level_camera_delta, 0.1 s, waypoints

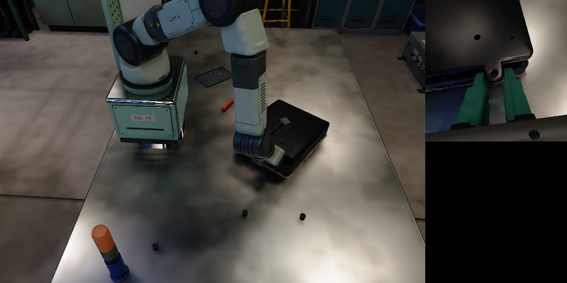R 184 735 668, 41 78 48, 75 0 -66, 21. Camera 831, 0 71 71, 100 1 0

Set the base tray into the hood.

R501501500499500500479
